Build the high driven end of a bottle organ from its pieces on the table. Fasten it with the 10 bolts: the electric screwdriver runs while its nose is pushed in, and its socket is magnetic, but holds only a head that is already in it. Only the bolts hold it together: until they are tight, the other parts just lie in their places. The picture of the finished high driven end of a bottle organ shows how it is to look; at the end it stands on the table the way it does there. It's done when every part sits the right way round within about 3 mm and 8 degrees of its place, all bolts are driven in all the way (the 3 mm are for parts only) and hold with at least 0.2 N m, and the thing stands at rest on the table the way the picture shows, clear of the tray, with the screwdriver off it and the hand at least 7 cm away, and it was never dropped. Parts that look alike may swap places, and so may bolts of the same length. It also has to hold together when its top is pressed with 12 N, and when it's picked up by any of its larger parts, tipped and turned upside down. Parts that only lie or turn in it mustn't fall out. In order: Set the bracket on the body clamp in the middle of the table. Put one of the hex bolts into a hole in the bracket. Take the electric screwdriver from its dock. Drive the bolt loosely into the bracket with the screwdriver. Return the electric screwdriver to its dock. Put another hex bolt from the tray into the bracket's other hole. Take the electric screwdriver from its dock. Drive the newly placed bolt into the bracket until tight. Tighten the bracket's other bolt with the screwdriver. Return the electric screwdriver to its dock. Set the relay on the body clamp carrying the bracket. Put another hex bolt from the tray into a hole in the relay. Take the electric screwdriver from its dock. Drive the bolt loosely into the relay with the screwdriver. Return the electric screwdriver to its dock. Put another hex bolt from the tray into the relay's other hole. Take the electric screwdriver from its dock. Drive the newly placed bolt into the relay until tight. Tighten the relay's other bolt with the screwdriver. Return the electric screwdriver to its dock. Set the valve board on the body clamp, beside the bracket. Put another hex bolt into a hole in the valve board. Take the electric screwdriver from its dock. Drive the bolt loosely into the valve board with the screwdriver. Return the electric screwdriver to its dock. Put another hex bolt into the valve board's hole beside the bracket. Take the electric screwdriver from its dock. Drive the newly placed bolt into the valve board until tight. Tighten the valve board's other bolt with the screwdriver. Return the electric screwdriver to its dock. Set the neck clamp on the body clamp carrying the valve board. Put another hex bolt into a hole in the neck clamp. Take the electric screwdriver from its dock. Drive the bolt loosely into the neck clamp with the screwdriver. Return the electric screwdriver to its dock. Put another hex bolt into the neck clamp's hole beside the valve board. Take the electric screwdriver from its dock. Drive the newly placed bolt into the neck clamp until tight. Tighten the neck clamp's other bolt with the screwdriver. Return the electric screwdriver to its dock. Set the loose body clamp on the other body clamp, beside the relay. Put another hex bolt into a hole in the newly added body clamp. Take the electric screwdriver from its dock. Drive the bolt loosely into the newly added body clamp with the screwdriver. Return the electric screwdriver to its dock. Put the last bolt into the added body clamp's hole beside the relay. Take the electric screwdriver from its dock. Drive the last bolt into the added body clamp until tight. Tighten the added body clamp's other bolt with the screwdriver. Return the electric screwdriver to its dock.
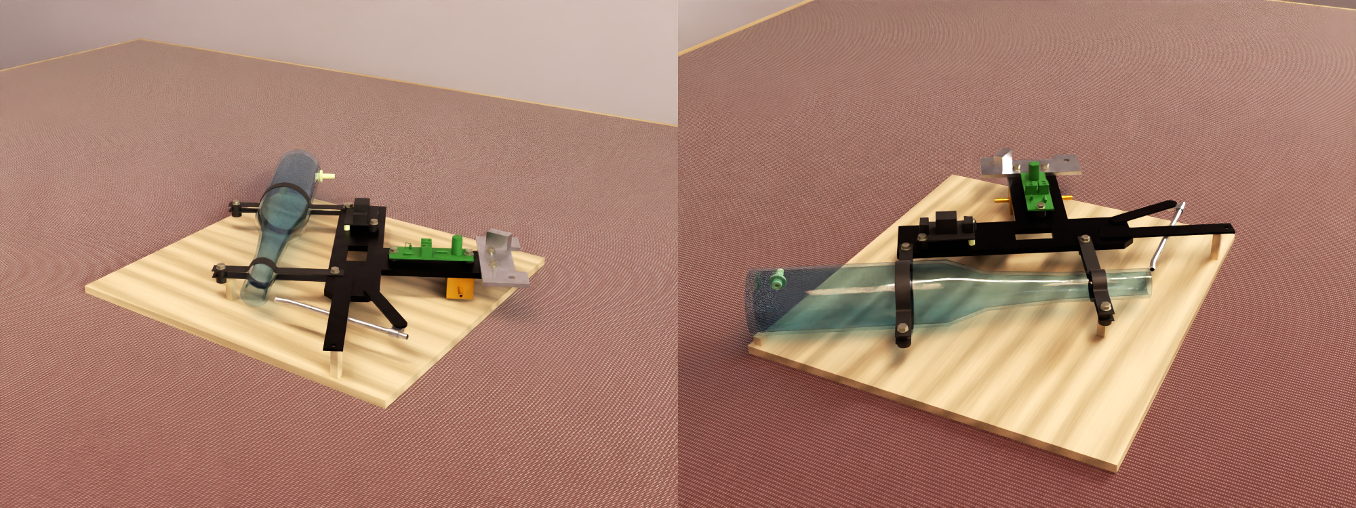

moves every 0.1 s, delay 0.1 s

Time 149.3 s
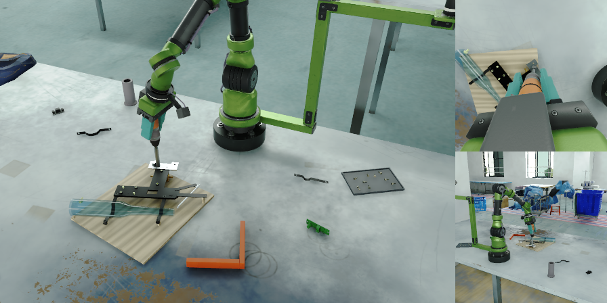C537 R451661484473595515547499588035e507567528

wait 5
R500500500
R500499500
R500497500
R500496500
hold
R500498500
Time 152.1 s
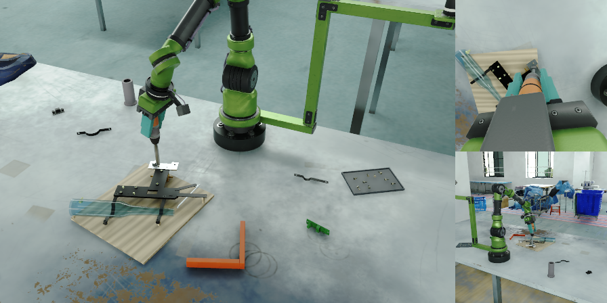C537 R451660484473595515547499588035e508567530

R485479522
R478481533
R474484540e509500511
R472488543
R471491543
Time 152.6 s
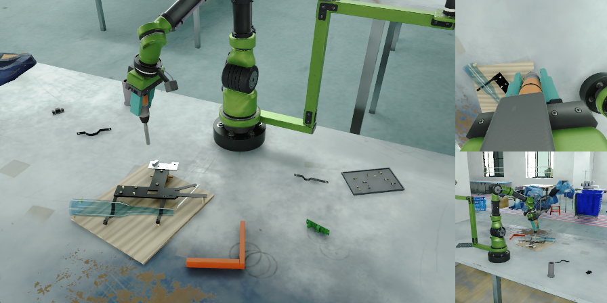C537 R444650495473595515547500588035e512567537

R473491543
R476490544
R478490547
R478491548
R479494548
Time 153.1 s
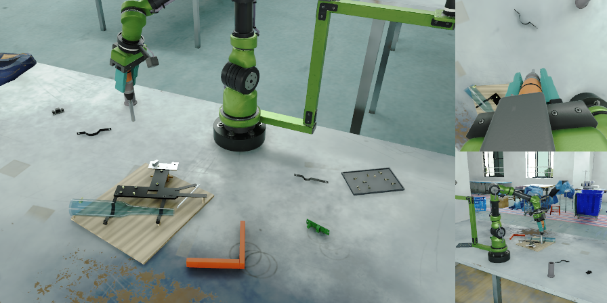C537 R428644520473595515547500588035e513567539

R480495547
R483494548
R485494549
R487496550
R488497551
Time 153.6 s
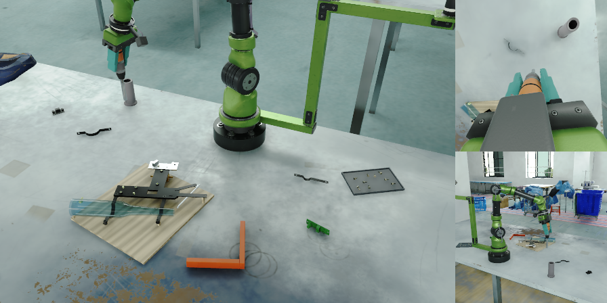C537 R417641546473595514547500588035e508567536

R489498551
R490499551
R492500549
R495501545
R496501539
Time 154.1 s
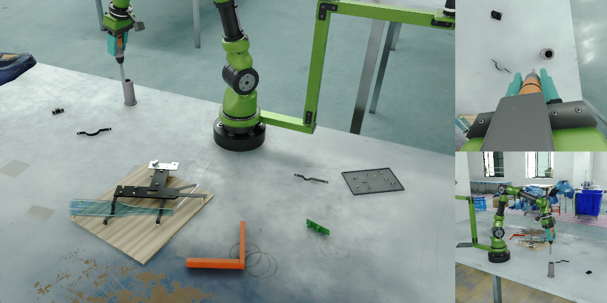C537 R411641573473595514547500588035e495569532

R497501532
R498501522
R499500514
hold
hold
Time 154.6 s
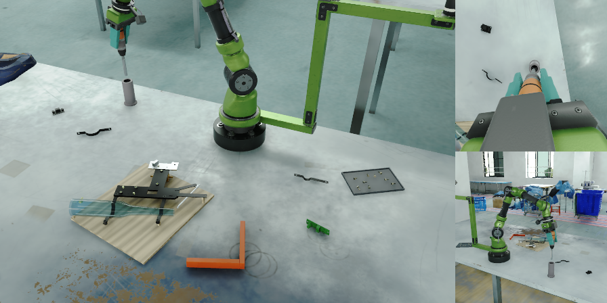C537 R409642588473595514547500588035e485571533

hold
hold
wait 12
R500502500
R500510500
R500518500
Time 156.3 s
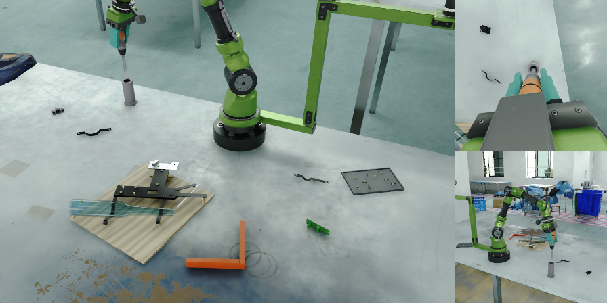C537 R409642588473595515547500588035e485571533

R500524500e488505494
R500528500
R500531500
R501531500
R501526500e487507497
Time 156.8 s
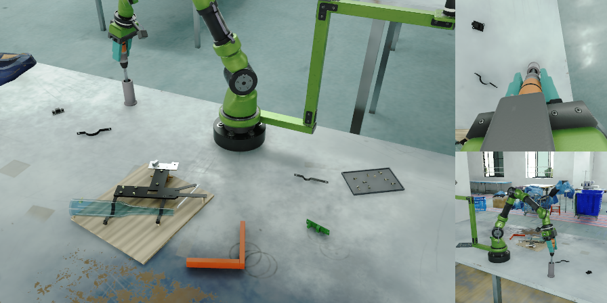C537 R409656589473595515547500588035e479574532

R500520499
R500516499
R500513500e492504499
R500511501
R500509501500500500521e494504498
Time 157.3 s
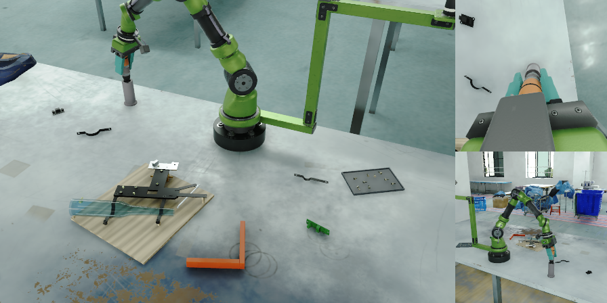C537 R409667589473595515547500588035e474577531

hold
hold
hold
hold
hold
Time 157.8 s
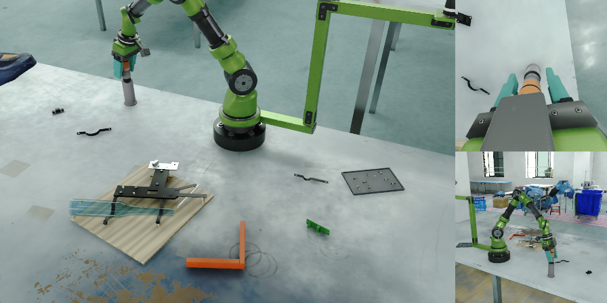C537 R409669589473595514547500588056e472578530

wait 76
R500500500500500500504
R502493498
R505483496
R508474495
R510468495
R511464494
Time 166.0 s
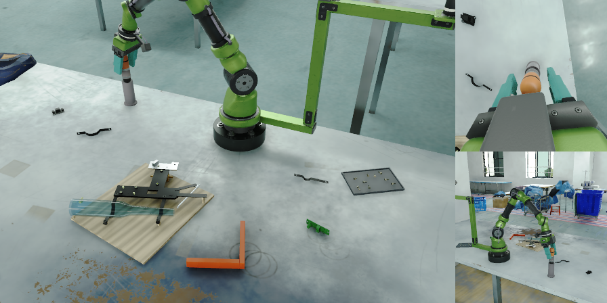C537 R411663587473595515547500588060e477575529

R510462494500500500491
R507458496
R503454498500500500486
R496462489501495499500
R490478475503487497500
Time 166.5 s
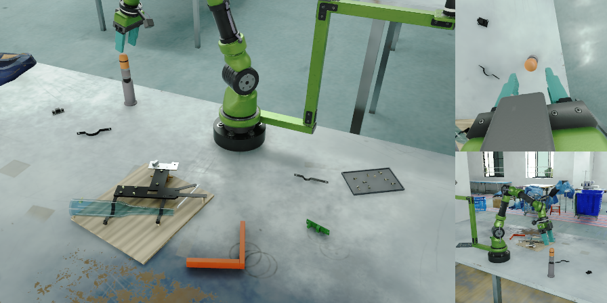C537 R415641585472595515547500588047e492569530

R485492461506480495500
R483500455507477495497
R482503452507477495507
R484504452507477495500
R488504451507476495500
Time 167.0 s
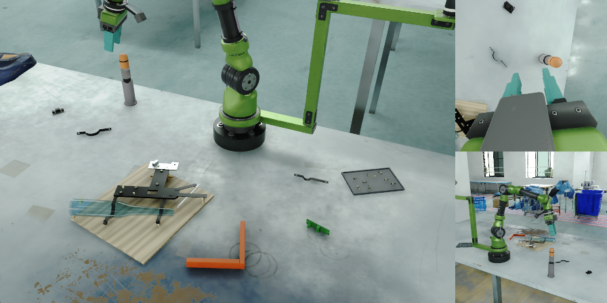C537 R409635565474595516515488598043e495569528

R491504451506476495496
R494504451506476495500
R496504451506476495495
R498504451506476495505
R500504451506477495508
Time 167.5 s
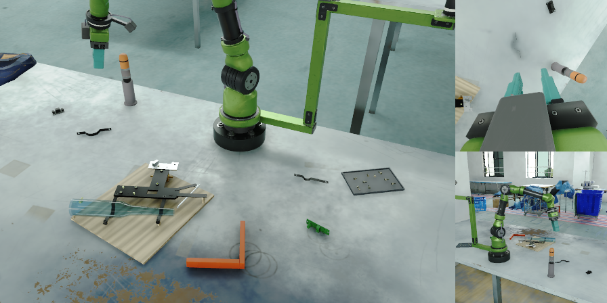C537 R405638539476596517469476592038e495569524

R503504449506477495500e500502486
R506504448506476494500
R509505449506476494500
R511507452506476495496
R514507453506476495500
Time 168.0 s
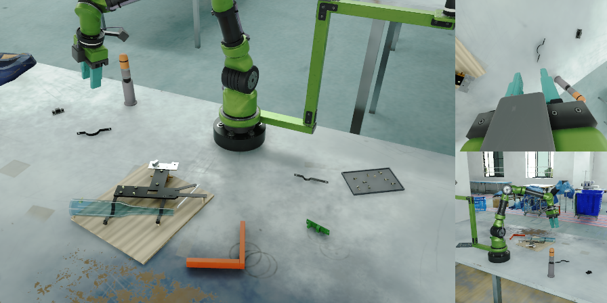C537 R407639515478596518434472570036e495570517

R516505453506477494500
R519503452506477494500
R522502452506476494497
R524503454505476494507
R525505457505476494500
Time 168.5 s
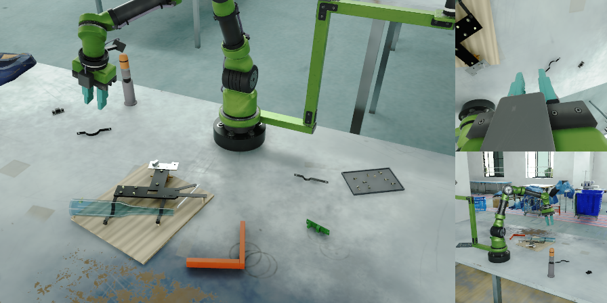C537 R417642487479596520407474526029e497572511

R527506459505476494500
R530506461506476494497
R531507463506477493500
R531508464505477493495
R532509467504477494505
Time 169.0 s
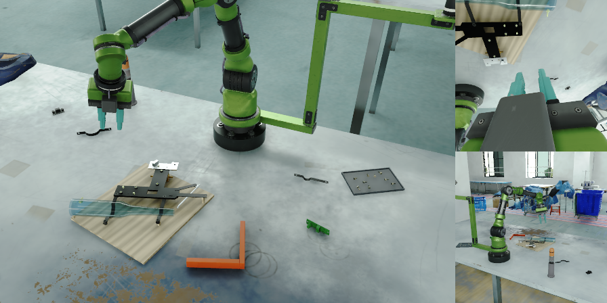C537 R433645465481596521403485481029e499573505

R534508469504477494500
R530507473504480494500
R524506476504484495500
R519504482503488497500
R514502489501492498500
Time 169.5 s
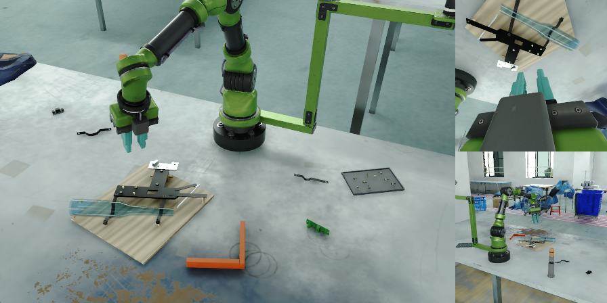C537 R449649450483596522416498445024e501575500

R508501494500496499503
hold
hold
hold
R499499500500500500495
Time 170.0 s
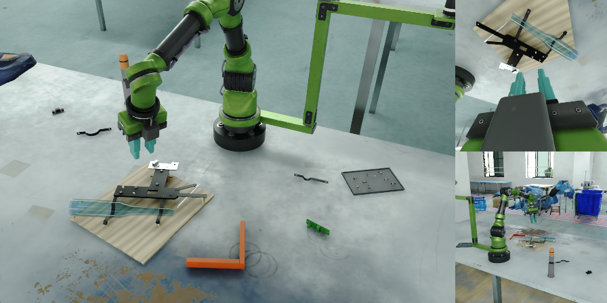C537 R453650447483596522421500439027e502576499

hold
R500500500
R500501500500500500505
hold
hold
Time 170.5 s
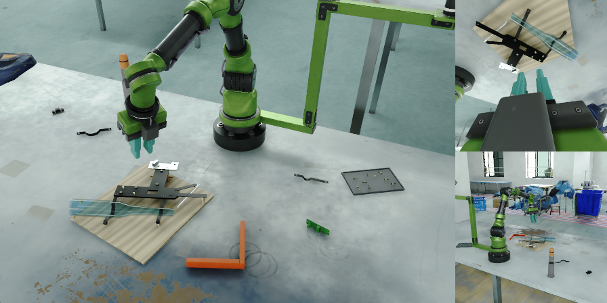C537 R453650447483596522421500439022e502576499

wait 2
R505500498501498499500
R513501494501493498500
R524503489502487496503
R535505485504482495500
R542507482505478494493
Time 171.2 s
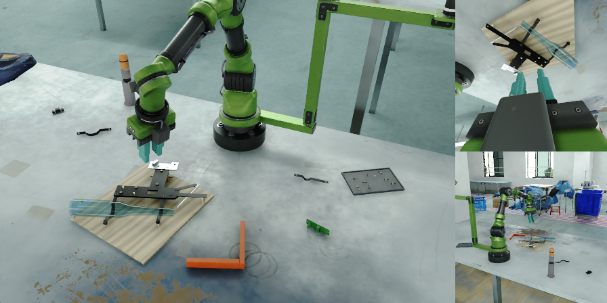C537 R460651444484596523430505429025e503576498

R545509482505477493500
R547510484504476493492e513503492
R548510486504476493500
R548509487504476493500
R548508489504477493500
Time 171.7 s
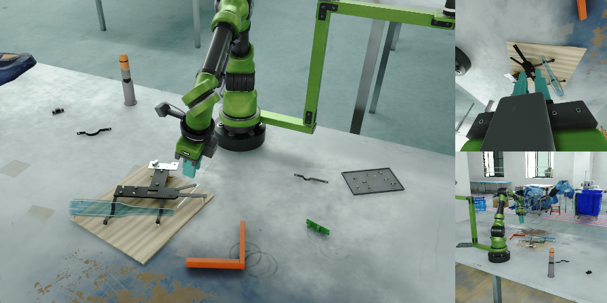C537 R485656435485596524468519407017e509577495

R549509490504477493497
R550510492504477493500
R550510494504476492500
R549511497504476492500
R548511501504477492500
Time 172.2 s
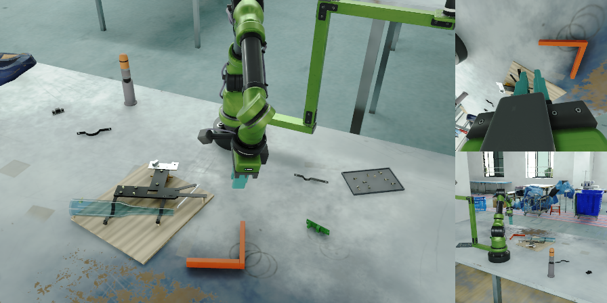C537 R512661432487596526514527405014e514580491

R548509504504477493500
R549510507504476493503
R549511510503476492500
R548512512503477492500
R546511513504477492500
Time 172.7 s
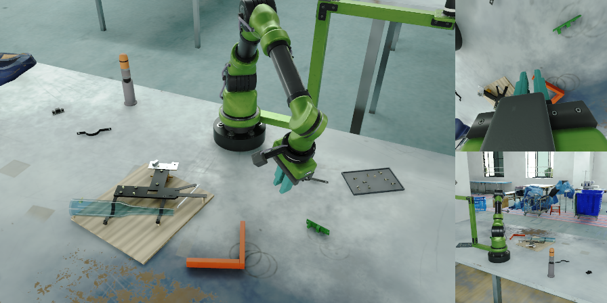C537 R538666436488596527557529423015e520582488

R545511516504477492495
R545511519503477492500
R543512522503477492500
R541512523503477492500
R541512524503477492500
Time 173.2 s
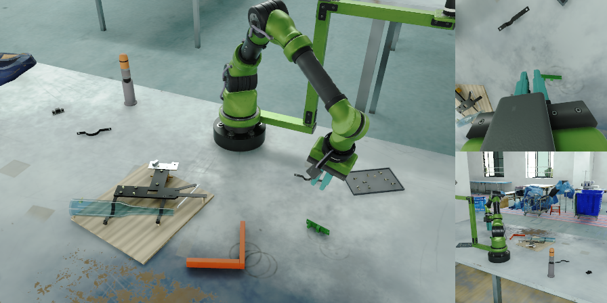C537 R561673446489595529587523457012e526584487

R540513526503477492500e515504500
R539516528503477492500
R538519530502477491500
R536519531503478492500
R533517531503479492500
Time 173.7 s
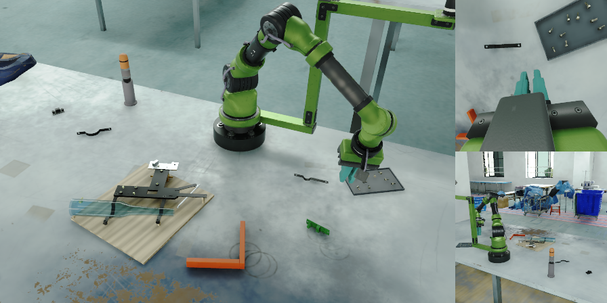C537 R582681461491595530599510499012e534587486

R527516527502482493500
R520516521501487495500
R512515513501492497500
R505512506500496498500
R501509501500499499500
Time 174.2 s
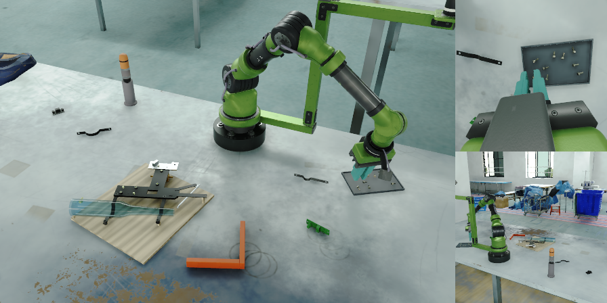C537 R593690473491595531597501524012e540591484

hold
R500501499
hold
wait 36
R500504500504499501500
R499509500508497502500
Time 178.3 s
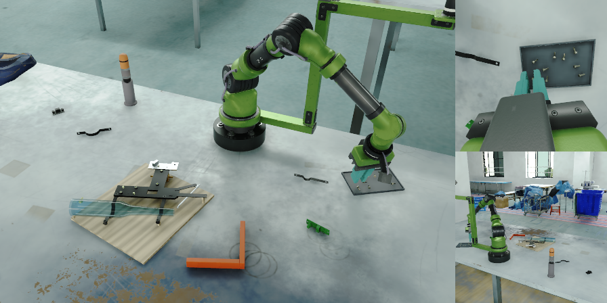C537 R593691473492595531597500524012e540592483

R499510500509497503500
R500508500508497502500
R500505500505498501500
hold
hold
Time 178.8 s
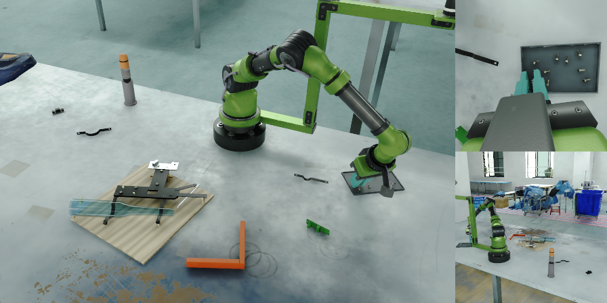C537 R593695473487590542596500529012e543600478

hold
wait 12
R500502499
R501504499500501500500
R501504499
R500502500
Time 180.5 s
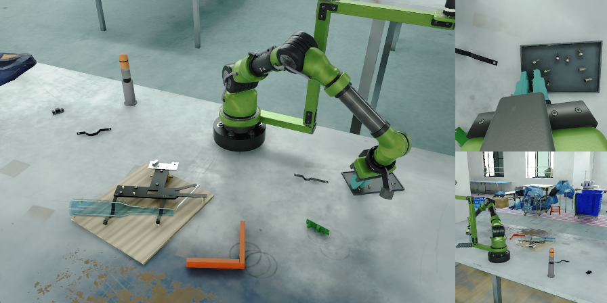C537 R593696473487590543596500528012e543601477

R499502500
R499502500500500500488
hold
hold
hold
hold
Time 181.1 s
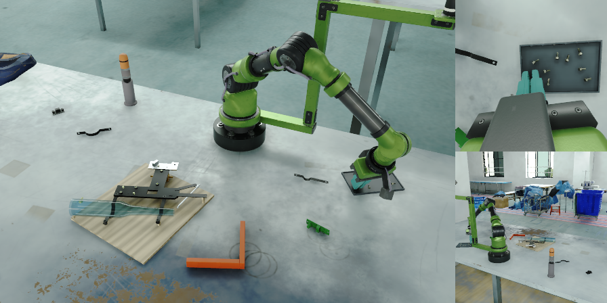C537 R593696472487590543596500528006e543601477

hold
R499501500
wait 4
Re492506491
R500501500
hold
hold
